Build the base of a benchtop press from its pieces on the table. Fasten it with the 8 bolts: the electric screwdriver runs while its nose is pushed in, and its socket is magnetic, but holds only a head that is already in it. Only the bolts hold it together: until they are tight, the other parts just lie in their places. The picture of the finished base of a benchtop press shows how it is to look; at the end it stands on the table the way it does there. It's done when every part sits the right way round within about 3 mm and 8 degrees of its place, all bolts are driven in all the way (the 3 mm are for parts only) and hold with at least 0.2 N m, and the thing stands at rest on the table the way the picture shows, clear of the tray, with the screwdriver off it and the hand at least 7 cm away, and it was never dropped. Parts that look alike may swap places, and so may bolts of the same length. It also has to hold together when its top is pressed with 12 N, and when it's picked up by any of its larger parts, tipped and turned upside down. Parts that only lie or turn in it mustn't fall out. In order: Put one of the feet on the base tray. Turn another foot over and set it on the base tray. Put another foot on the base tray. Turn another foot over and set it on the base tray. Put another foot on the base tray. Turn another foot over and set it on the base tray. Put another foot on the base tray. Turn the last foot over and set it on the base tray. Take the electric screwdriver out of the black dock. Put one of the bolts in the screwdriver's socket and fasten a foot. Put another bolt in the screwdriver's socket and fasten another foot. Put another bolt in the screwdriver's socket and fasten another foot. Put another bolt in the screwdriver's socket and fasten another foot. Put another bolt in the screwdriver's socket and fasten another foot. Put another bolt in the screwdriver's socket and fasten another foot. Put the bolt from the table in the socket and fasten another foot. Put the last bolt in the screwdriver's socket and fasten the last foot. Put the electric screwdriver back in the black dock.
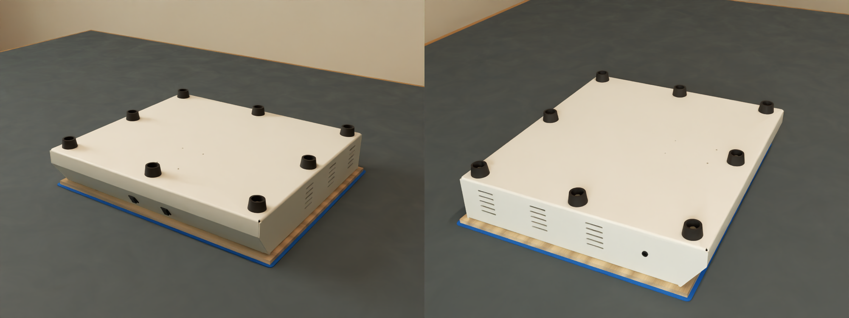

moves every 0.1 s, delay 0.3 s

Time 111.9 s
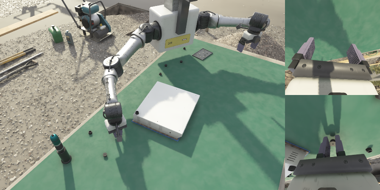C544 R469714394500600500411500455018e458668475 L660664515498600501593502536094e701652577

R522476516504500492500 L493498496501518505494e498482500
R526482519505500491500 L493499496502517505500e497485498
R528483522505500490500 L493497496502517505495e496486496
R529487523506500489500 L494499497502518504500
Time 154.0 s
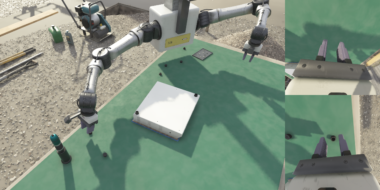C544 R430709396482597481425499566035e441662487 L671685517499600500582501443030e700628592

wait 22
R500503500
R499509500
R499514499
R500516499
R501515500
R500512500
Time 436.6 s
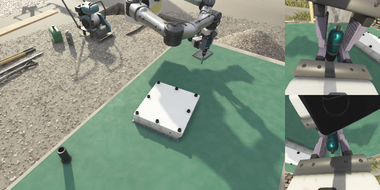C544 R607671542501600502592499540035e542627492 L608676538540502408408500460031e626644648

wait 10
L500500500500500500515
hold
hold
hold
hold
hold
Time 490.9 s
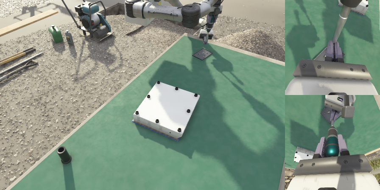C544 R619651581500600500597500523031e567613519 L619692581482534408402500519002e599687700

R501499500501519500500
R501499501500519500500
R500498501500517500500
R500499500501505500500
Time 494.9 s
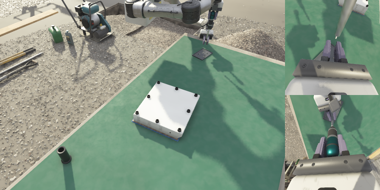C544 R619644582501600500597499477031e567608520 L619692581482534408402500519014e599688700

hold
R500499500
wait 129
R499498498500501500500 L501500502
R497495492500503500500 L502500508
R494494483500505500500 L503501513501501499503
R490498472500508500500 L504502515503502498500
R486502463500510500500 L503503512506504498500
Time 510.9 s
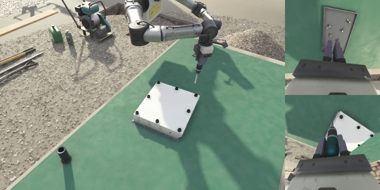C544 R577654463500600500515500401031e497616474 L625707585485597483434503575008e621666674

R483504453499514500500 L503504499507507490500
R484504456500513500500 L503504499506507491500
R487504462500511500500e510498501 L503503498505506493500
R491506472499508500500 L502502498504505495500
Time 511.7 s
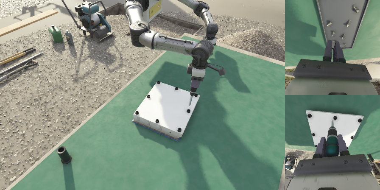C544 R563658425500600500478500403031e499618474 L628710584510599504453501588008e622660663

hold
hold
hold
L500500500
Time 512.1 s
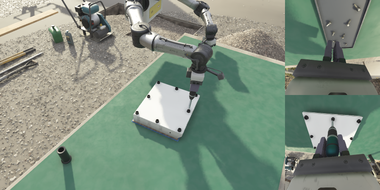C544 R563662423500600500477500403031e499619474 L628711584513599506454500589008e622660663

hold
hold
hold
hold
hold
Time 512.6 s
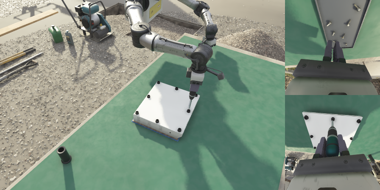C544 R563662423500600500477500403031e499619474 L628711584512599506454500589008e622660663

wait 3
R500500499
R501501498
R501502498
R501502499
R500502500
R500502500
R500502499
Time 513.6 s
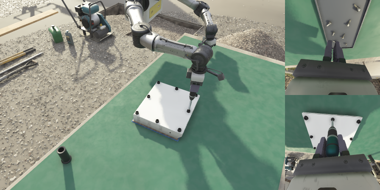C544 R563662423500600500477500403031e500619474 L628711584512599506454500589008e622660663

R500502499
R500501500
R500501500
hold
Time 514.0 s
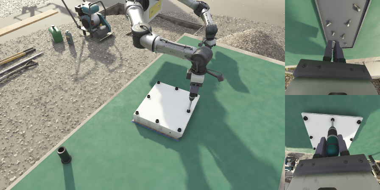C544 R563664423500600500477500403031e500620474 L628711584512599506454500589008e622660663

R500501499
hold
hold
hold
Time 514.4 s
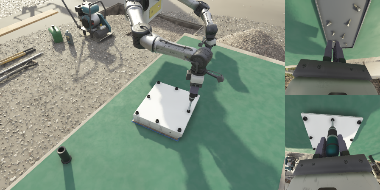C544 R563665423500600500477500403031e500620474 L628711584512599506454500589008e622660663

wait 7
R501500500
R501499500
R501497500
R501496499
R500497499
hold
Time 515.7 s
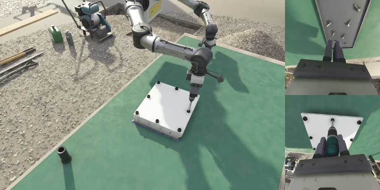C544 R563665423499600500477500403031e501620474 L628711584512599506454500589008e622660663

R500500500
R500501500
R500501500
R500501499
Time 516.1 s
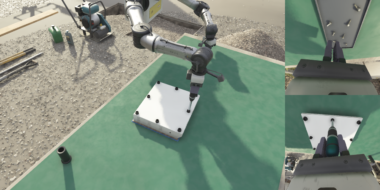C544 R563664423500600500477500403031e501620474 L628711584512599506454500589008e622660663

R500501499
hold
R500500500
hold
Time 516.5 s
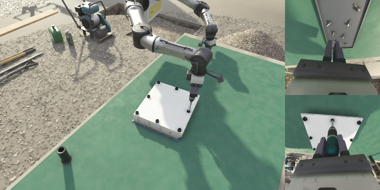C544 R563665423500600500477500403031e501620474 L628711584512599506454500589008e622660663

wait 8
R500499500
hold
R499500500
hold
R500501500
hold
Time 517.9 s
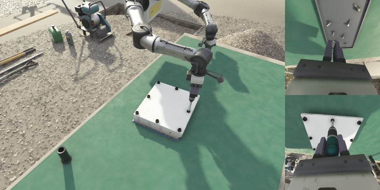C544 R563665423500600500477500403031e500620474 L628711584512599506454500589008e622660663

R500500500
R500500499
R500500499
R500500500
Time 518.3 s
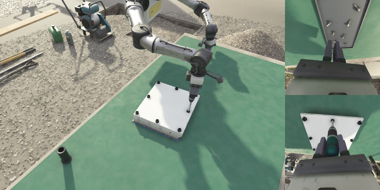C544 R563666423500600500477500403031e500621474 L628711584512599506454500589008e622660663

R500500500
hold
R500500500
hold
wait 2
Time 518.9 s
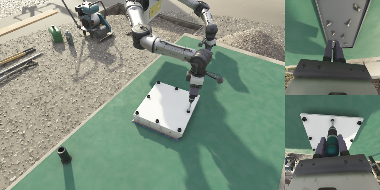C544 R563666423500600500477500403031e500621474 L628711584512599506454501589008e622660663

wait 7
R499500501
hold
hold
R499500501
hold
R500501500
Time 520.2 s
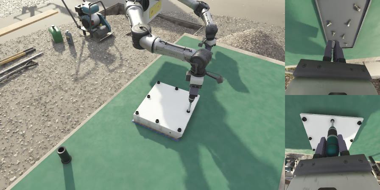C544 R563666423500600499477499403031e499621474 L628711584512599506454501589008e622660663

hold
R500501499
hold
hold
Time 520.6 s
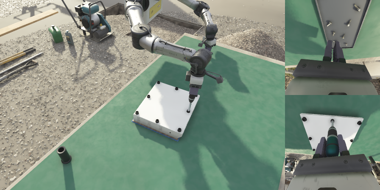C544 R563666423500600499477500403031e499621474 L628711584512599506454501589008e622660663

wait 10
R500502501
R500504501
R500505501
hold
R500504501
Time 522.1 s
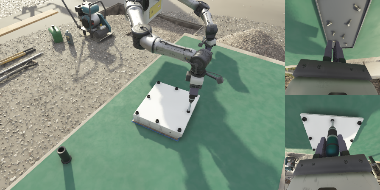C544 R563666423500600500477500403031e500621474 L628711584512599506454501589008e622660663

hold
R499504502
hold
R500504501
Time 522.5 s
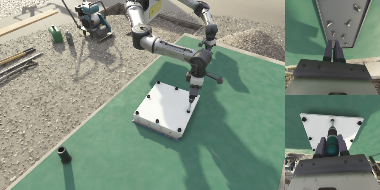C544 R563667423500600500477500403031e500621474 L628711584512599506454501589008e622660663

hold
R500504501
hold
hold
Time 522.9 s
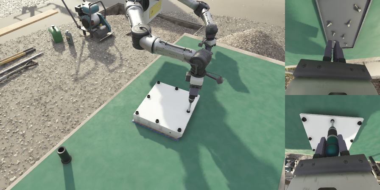C544 R563667423500600499477499403031e500621474 L628711584512599506454501589008e622660663

hold
R500504501
R500505501
hold
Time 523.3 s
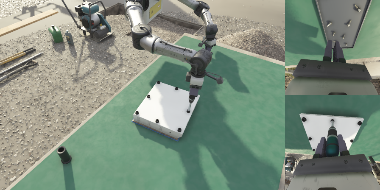C544 R563667423500600500477499403031e500621474 L628711584512599506454501589008e622660663

hold
hold
hold
hold
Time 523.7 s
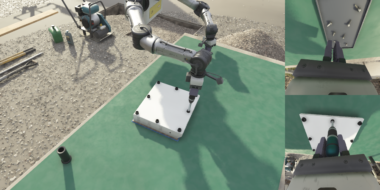C544 R563668423500600500477500403031e500622474 L628711584512599506454501589008e622660663

hold
hold
R500505501
hold
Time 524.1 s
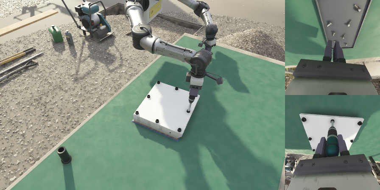C544 R563668423500600500477500403031e500622474 L628711584512599506454501589008e622660663

hold
hold
hold
hold
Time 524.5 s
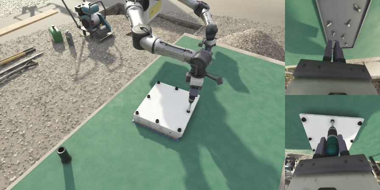C544 R563668423500600500477500403031e500622474 L628711584512599506454501589008e622660663

hold
hold
hold
hold
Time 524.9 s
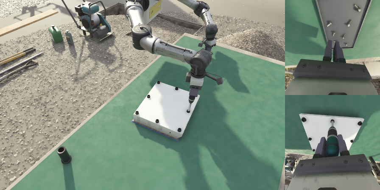C544 R563668423500600500477500403031e500622474 L628711584512599506454501589008e622660663

hold
hold
hold
hold
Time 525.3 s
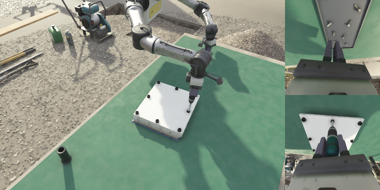C544 R563668423500600500477500403031e500622474 L628711584512599506454501589008e622660663

R500504501
hold
hold
hold
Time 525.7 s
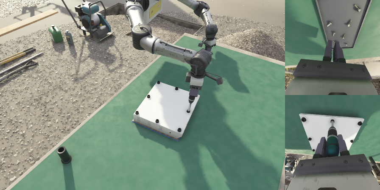C544 R563668423500600500477500403031e500622474 L628711584512599506454501589008e622660663

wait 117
R500501501 L500501501500501500500
R500497501 L500503500500504500500
R500492501 L500505500500507500500
R500486501 L500506499500510500500
R500481500 L501506497500513500500
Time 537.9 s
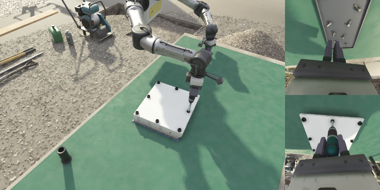C544 R563667423500600500477500403031e500622474 L628711584513599506455501589008e622660663

R500482499 L501507496500513500500
R501485499 L500508497500512500500
R501489500 L499510499500508500500
R500492500 L500510500499504500500
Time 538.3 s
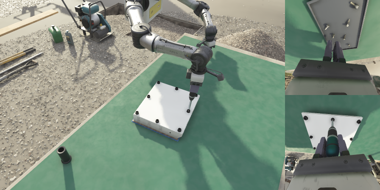C544 R563662423500600500477500403031e500620474 L628714583513599504471501596008e622661663

L500509500500502500500
L500506499
L500503499
hold
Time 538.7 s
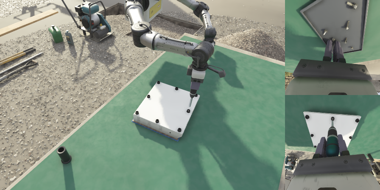C544 R563658423500600500477500403031e500618474 L628718583514599502481501598008e622662663

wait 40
L500502499500500500492
hold
hold
hold
hold
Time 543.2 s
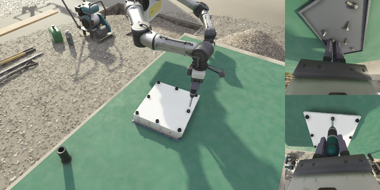C544 R563658423500600500477500403031e500618474 L628718583513599502481500598008e621662662

L499502501
R501499504500499500500 L499498501
R504498512500496500500 L499490501500499500500
R507498521500492500500 L499484500499498502500
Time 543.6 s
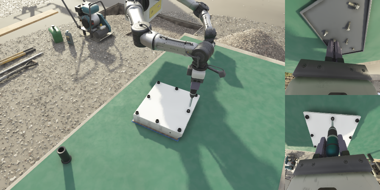C544 R563658423500600500477500403031e500618474 L628718582514599502482501598002e621662662

R511497529500489500500e489498499 L498485500498495506500
R515496537500486500500 L497488500497491509500
R517495543501483500500 L496492501496489512500
R517496546501482500500 L495494501495489513500
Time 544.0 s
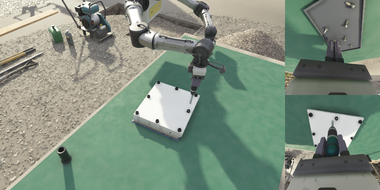C544 R565658430500600499485499401031e498618474 L628714583511599501479501598002e622661663

R518495547501482500500 L494494501495488513500
R518496547501482500500e504497500 L495494500494488513500e500504510
R519496547500481500500 L496494500493488512500
R519495547500481500500 L496493500493488512500
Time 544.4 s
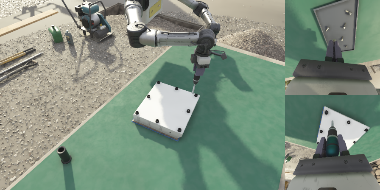C544 R572656449500600499511499401031e495618474 L626710583494600495463503593002e621662666

R519495547501481500500 L495494500493488512500
R518496546501482500500 L495494499492489512500
R518496547500482500500e518497503 L496493499491489511500
R518496547500482500500 L497494499491488510500e494509516
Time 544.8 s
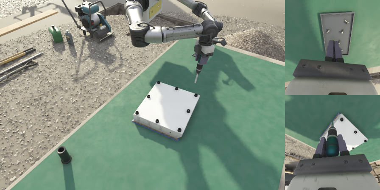C544 R579654470500600499538500408031e498618474 L624707583477596482446503584002e621664671

R518495547501482500500e523497504 L497494499490488510500
R517496547501482500500 L496493499490489511500
R517494546500482499500 L497491499490488510500
R518497546500482500500 L497494499490488509500
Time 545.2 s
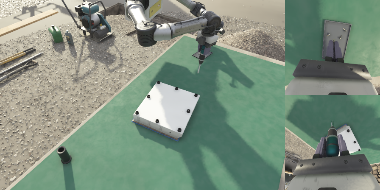C544 R587653491500600500562500422031e506618475 L622705583467588464431504573002e618667677

R518495546500482500500e531496511 L497493499489489509500
R517495546500482500500 L497492499488489509500e490514517
R517495546500482500500e533496514 L497492499488488508500
R517495547500482500500 L498492500488488507500e487515517
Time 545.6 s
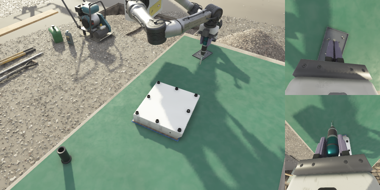C544 R594651511500600500581500442031e518617479 L620701582463575445419503559002e614672684

R518493546501482499500e534494519 L499491499488488507500
R518496546501482500500 L498494499488488507500
R518494546500482500500 L498491499487488506500
R518496547500482500500 L499493500488489505500
